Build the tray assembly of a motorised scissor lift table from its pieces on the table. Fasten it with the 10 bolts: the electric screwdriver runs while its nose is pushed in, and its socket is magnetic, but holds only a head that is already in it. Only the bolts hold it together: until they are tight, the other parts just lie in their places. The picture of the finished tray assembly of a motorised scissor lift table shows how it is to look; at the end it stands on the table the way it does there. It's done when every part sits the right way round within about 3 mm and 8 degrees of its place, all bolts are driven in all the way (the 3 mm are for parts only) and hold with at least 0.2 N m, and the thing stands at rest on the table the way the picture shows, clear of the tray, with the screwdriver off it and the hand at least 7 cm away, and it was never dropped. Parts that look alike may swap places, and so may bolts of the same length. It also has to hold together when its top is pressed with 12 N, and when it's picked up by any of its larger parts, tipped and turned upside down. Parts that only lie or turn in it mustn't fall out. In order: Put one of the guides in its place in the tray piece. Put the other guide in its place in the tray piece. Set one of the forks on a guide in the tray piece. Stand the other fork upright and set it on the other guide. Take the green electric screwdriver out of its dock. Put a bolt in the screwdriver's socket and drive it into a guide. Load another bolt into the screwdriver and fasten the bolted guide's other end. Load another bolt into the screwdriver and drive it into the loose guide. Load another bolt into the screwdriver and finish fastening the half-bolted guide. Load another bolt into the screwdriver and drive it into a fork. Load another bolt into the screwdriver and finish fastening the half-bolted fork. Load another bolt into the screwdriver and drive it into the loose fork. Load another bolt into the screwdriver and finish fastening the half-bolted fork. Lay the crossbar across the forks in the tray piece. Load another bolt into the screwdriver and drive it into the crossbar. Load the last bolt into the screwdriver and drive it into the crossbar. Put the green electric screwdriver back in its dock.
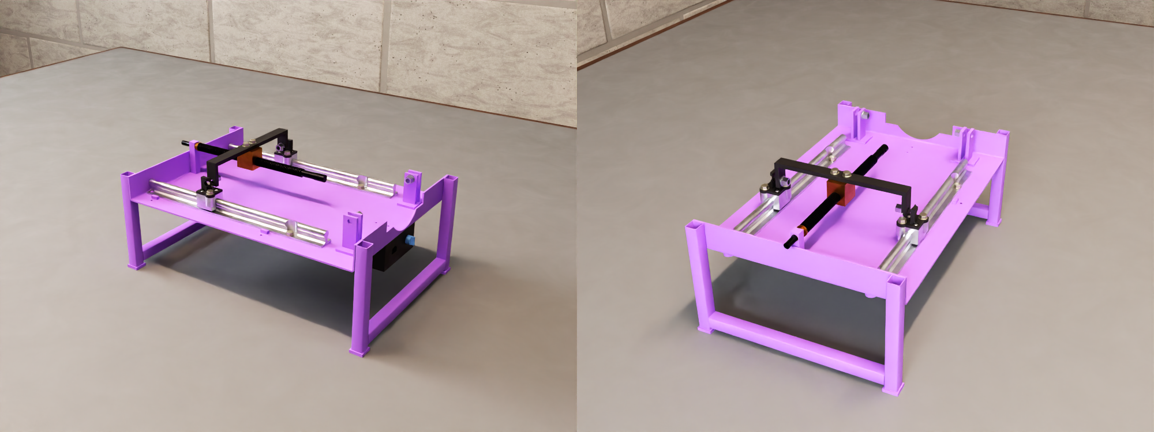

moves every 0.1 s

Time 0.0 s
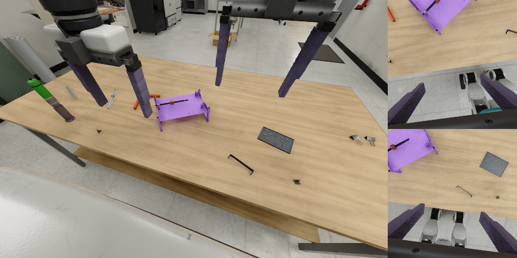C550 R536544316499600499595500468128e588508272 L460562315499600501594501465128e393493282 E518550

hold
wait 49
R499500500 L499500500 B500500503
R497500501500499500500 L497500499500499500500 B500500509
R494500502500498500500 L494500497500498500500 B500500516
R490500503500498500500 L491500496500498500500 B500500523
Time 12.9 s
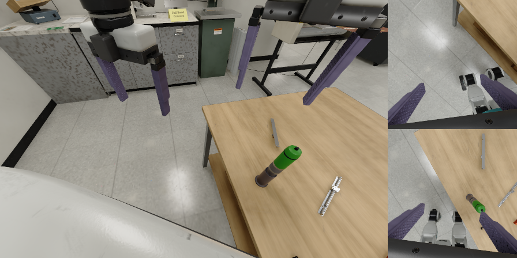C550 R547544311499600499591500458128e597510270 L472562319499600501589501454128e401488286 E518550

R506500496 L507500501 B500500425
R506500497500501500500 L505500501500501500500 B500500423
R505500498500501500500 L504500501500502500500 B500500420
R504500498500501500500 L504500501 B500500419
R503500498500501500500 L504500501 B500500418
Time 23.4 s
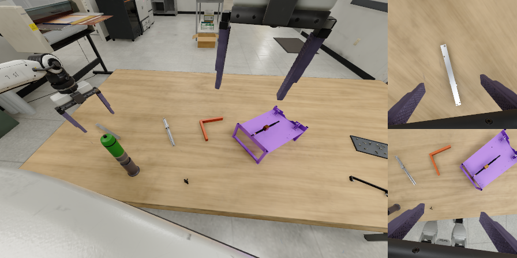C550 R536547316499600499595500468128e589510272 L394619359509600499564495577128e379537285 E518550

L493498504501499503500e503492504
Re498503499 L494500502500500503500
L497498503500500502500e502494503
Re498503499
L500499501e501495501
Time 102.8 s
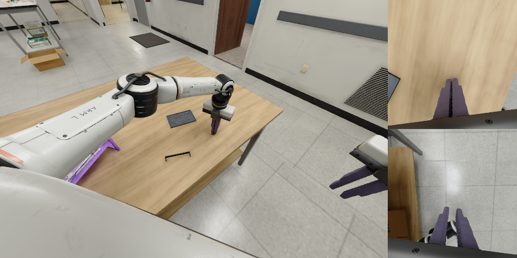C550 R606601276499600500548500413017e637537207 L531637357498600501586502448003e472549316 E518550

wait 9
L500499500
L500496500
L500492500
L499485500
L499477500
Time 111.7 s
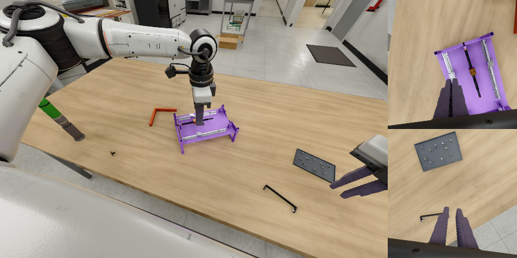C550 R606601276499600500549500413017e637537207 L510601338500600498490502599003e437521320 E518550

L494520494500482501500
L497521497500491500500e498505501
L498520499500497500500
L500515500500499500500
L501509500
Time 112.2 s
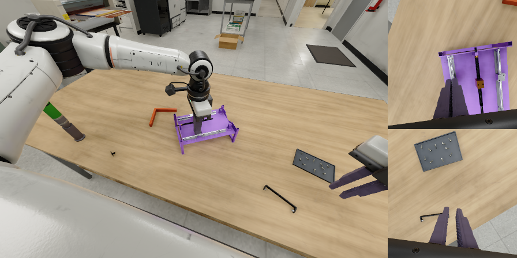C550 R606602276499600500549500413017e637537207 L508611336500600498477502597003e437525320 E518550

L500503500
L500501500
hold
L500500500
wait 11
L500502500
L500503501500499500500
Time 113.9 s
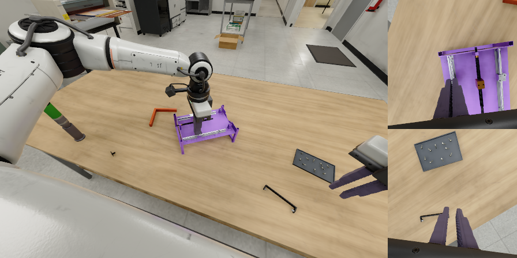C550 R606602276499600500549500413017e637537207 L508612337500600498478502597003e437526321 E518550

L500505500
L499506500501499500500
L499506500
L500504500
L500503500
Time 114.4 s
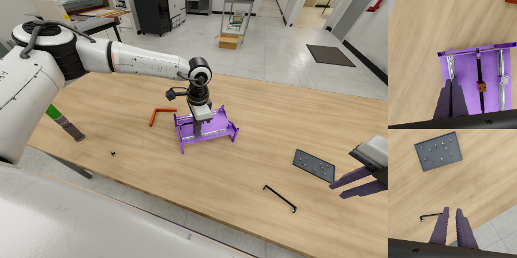C550 R606602276499600500549500413017e637537207 L508615337500600498476501597003e437527321 E518550

L500502500
hold
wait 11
L500501500500500500515
hold
hold
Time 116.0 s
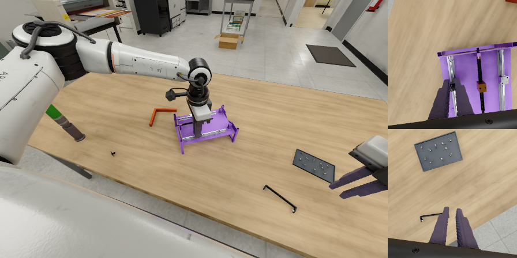C550 R606602276499600500549500413017e637537207 L508615337500600499476501597018e437527321 E518550

hold
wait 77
L500497500
L500493499
L498488499499499500500
L494484500
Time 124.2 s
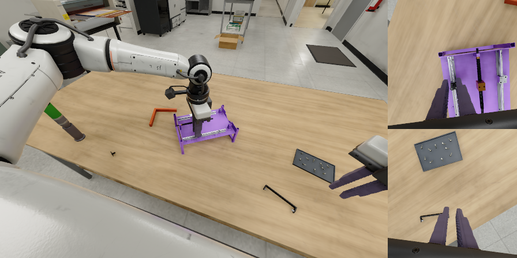C550 R606602276499600500549500413017e637537207 L508612336500600498475502597018e436526321 E518550

L486480500498498502500
L478478499497497504518
L468480498495495505500
L458483497494493506500
L452487497493493507500
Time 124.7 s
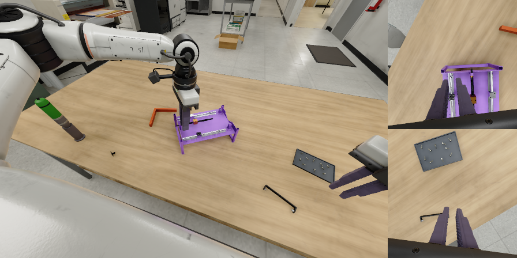C550 R606602276499600500549500413017e637537207 L493601336493599491468506594019e426521318 E518550

L450491497493493508500e477494491
L450496497494493509500
L450498498494493509500
L449499499494493509500
L449499499494493509500
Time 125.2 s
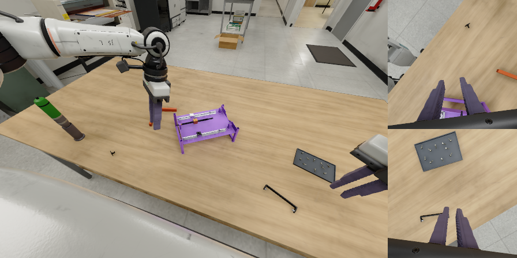C550 R606601276499600500549500413017e637537207 L465598334481596478454511588036e413520313 E518550

L449500499494493509500
L448501498495493510500
L451506498495493510500e486503492
L456513497495494510500
L461521498495494510500
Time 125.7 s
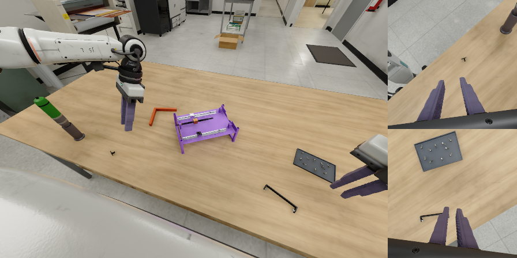C550 R606601276499600500549500413017e637537207 L440600333470589466442511581036e404523308 E518550

L466529498496494510500
L470535499496494510500
L473537499496494509500
L478535499497496508500
L483531498498497506500
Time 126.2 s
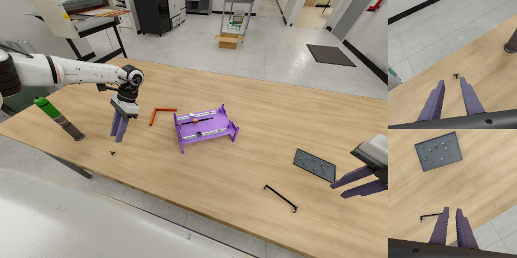C550 R606601276499600500549500413017e637537207 L422617332459579455431506572036e406532311 E518550

L488523499499498504500
L493514500500499502500
L497507500
hold
hold
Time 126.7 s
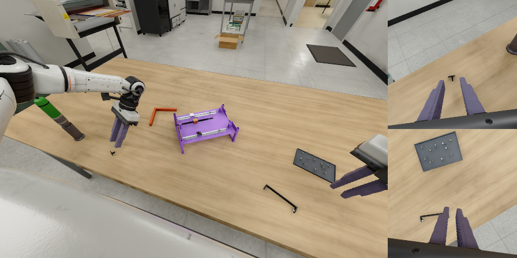C550 R606601276499600500549500413017e637537207 L417626332456576452429503570036e408535312 E518550

hold
hold
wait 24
L499502499
L497504497
L495508494e497499499
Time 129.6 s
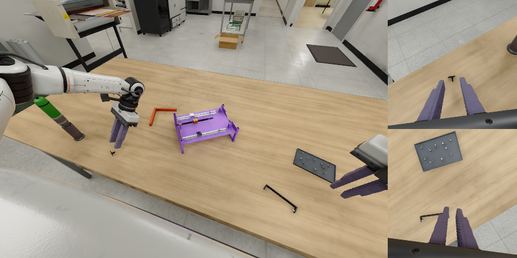C550 R606601276499600500549500413017e637537207 L416627331456576452429503570036e407536312 E518550

L494512492
L493513491
L493512492
L495510494
L496508495
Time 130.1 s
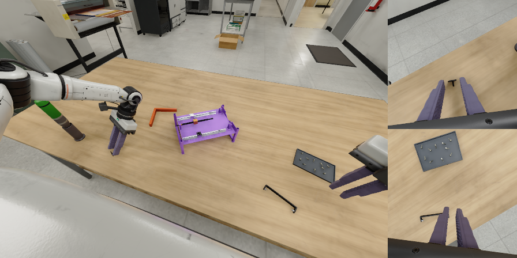C550 R606601276499600500549500413017e637537207 L413634327456576452429503570036e405538311 E518550

L496506496
L497504497
hold
hold
L500500500500500500465
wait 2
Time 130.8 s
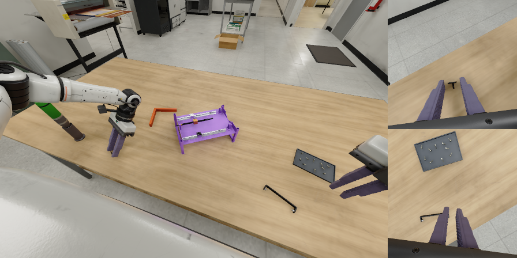C550 R606601276499600500549500413017e637537207 L412636326456576452429503570035e404538310 E518550

hold
hold
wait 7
L500499501
L500496501
L500494501502500498500
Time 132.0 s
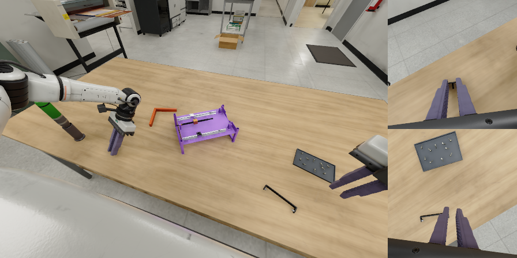C550 R606601276499600500549500413017e637537207 L412635326457577453429503570018e404538310 E518550

L500493500505500496500
L500494500509499491500
L499497500513499487500e460497466
L499499500517500484500
L500500500519500482500
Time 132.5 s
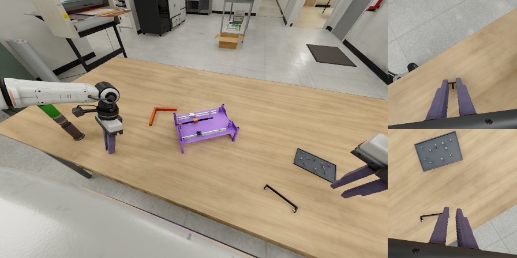C550 R606600276499600500549501413017e637537207 L412632327476593473430502571018e387535295 E518550

L501500500519500482500
L500501499518500482500
L500500500518500482500e474507438
L500500500519500482500
L500501500519500482500
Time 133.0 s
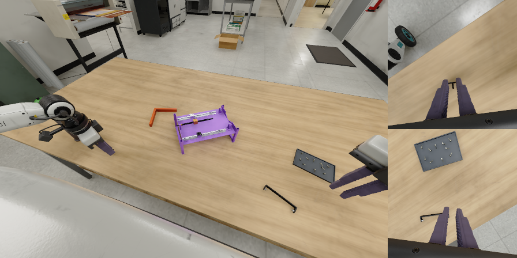C550 R606601276499600500549500413017e637537207 L413633327511599509430501572018e370540262 E518550

L500501499519500481500
L500500499519500481500
L500500500519500482500
L500501501517500484500
L500503501514500487500
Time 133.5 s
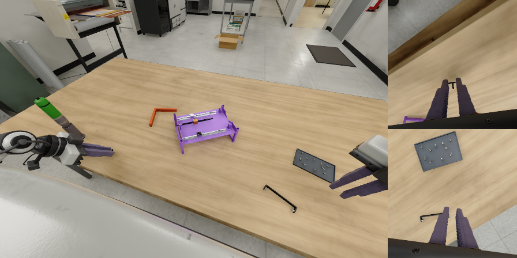C550 R606601276499600500549500413017e637537207 L414633328541582540430500572018e369546233 E518550

L500506500509500492500
L499508499504500497500
L500507499501500499500
L500504500
hold
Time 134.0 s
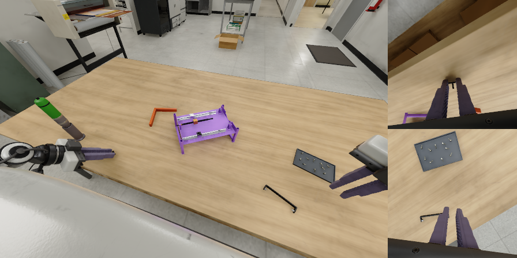C550 R606601276499600500549500413017e637537207 L414635328546577545430499572018e371551228 E518550

hold
hold
hold
hold
L500500500500500500518
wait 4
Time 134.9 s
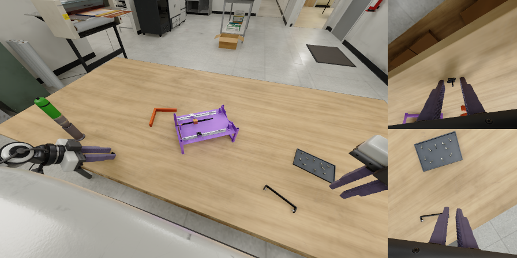C550 R606601276499600500549500413017e637537207 L414635328546577545430500572036e371551228 E518550

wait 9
L500499499
L499495499
L498491498
L497487497500500501500e501498492
L497485497498501503500
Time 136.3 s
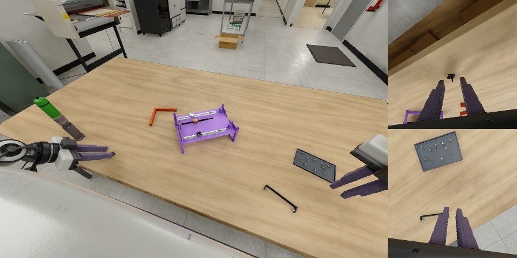C550 R606601276499600500549500413017e637537207 L413631327545577545430499572036e371550225 E518550

L498484497495501506500
L499486499491502509481
L500490500488503513500
L501493502486503515500
L501494502485503516500
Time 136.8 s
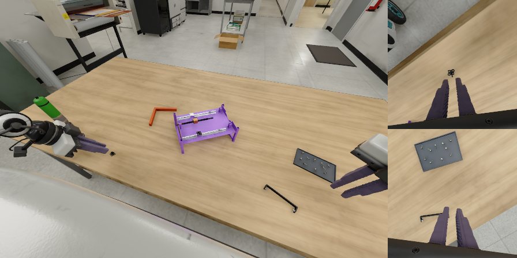C550 R606600276499600500549500413017e637537208 L412624326527593525434499575017e368540237 E518550

L500495502485504516500
L500496501485504516500
L501498501486503514500
L501501501489503511500
L500503501493502507500
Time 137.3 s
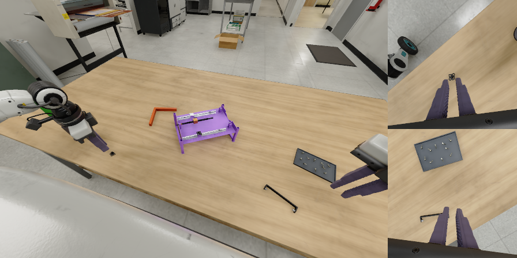C550 R606600276499600500549500413017e637537207 L412623326503600501439501579017e370537262 E518550

L500505500497501503500
L500505500499500501500
hold
hold
hold
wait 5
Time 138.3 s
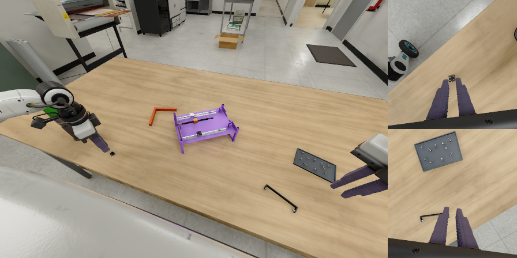C550 R606600276499600500549500413017e637537207 L412625326501600499439502579017e370537265 E518550

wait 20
L500502499
L499505499
L499509499
L499514498500499500500
L499516498
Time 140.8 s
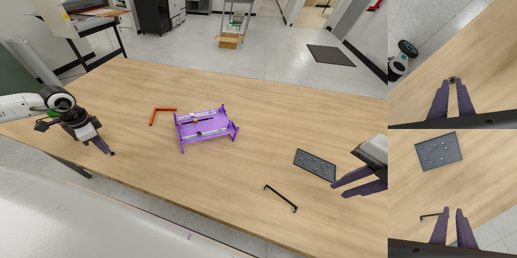C550 R606600276499600500549500413017e637537207 L411628326501600499439502579017e371537266 E518550

L499516498500499500500
L499513499
L500511499
L500508500
L500505500
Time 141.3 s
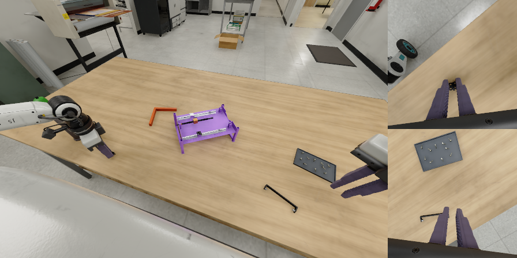C550 R606600276499600500549500413017e637537207 L411636325501600499438502578017e371537267 E518550

L500503500
hold
hold
L500500500500500500483
hold
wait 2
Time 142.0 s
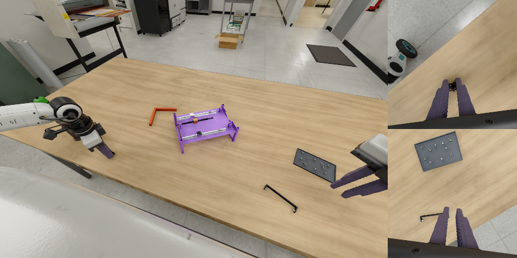C550 R606600276499600500549500413017e637537207 L411637325501600499438502578013e371537268 E518550

hold
hold
hold
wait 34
L500499500
L500496500
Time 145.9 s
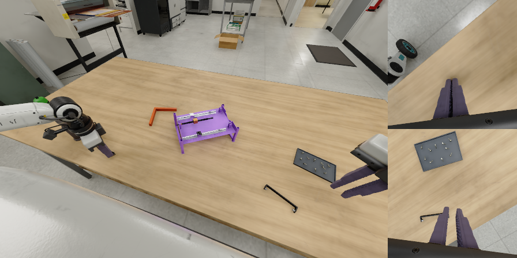C550 R606600276499600500549500413017e637537207 L411636325501600499438502578003e371537268 E518550

L500492501
L502487502
L506483502
L514481506499502501500
L522481510499504501500
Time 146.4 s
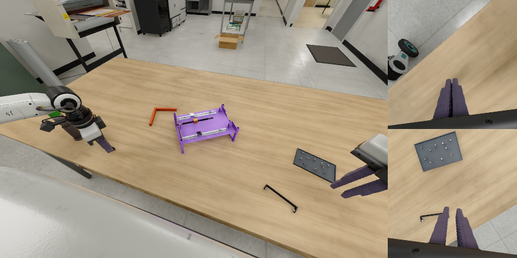C550 R606600276499600500549500413017e637537208 L414629327501600499439502579003e372537268 E518550

L530483513500505500500
L536485516500505500500e512496530
L539486519500505500500
L539487520500505500500e520494536
Re500502500 L540488520500506499500
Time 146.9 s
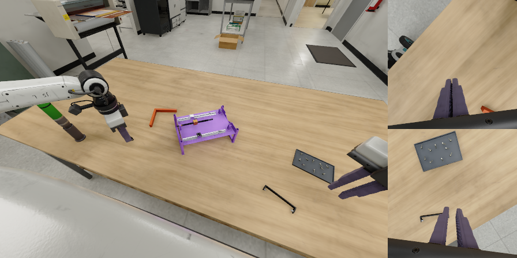C550 R606603276499600500549500413017e637538207 L436622337500600498448502585003e380538285 E518550

L540488519500506499500e524493534
Re500503500 L540487520501506500500
L540487520501506500500e529491531
Re500504500 L540490519500506500500
L542488520501506499500e533491528
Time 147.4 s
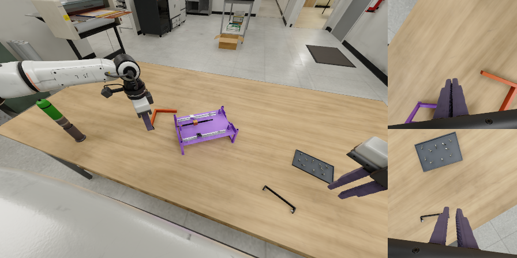C550 R606603276499600500549501413017e637538207 L456616347500600498457502590003e395536304 E518550

Re500504500 L541489518500506500500
L541486520501506500500e537491523
Re500503500 L541487519500506500500
L541483519501505499500
L540486518501505499500
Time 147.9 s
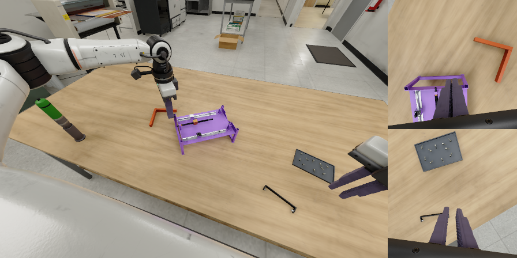C550 R606602276499600500549500413017e637538208 L481607358500600498468502595003e416530316 E518550

L540489518501506500500
L538491518500506500500
L533494516501505500500
L525502512501503499500
L518511508501502499500
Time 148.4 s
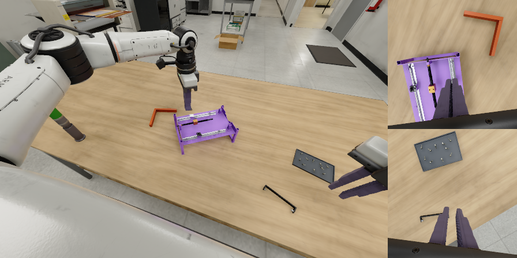C550 R606602276499600500549500413017e637538208 L498604365500600498476502597003e437530321 E518550

L509517504
L503518502
L500515501
L500510501500501500500
hold
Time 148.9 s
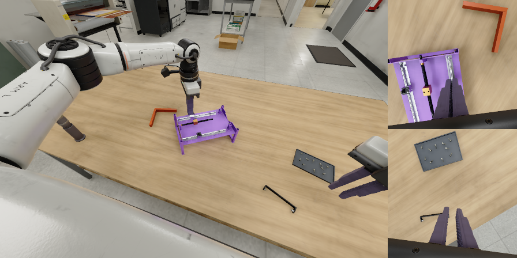C550 R606602276499600500549500413017e637538207 L501612367500600498478502597003e441534322 E518550

L500501500
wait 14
L500501500
L499503500500499500500
L499505500
L500506500
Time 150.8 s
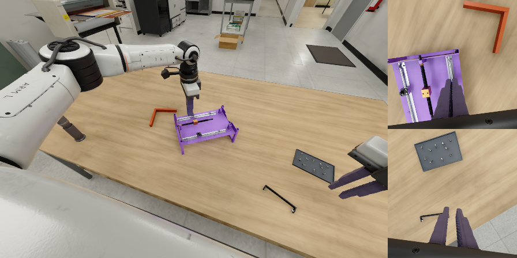C550 R606602276499600500549500413017e637538207 L501614367500600498477502597003e440534322 E518550

L500505501
L500503501
L500502500
L500502500
hold
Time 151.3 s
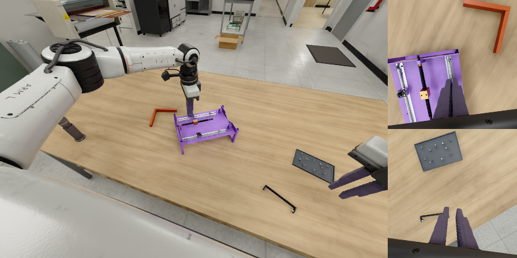C550 R606602276499600500549500413017e637538207 L501616367500600498477502597003e441535322 E518550

hold
hold
hold
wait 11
L500500500500500500514
hold
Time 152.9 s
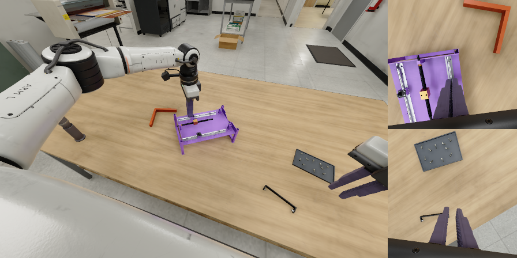C550 R606602276499600500549500413017e637538207 L501616367500600498477502597006e441535322 E518550

hold
hold
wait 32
L500498500
L500495500
L500489500
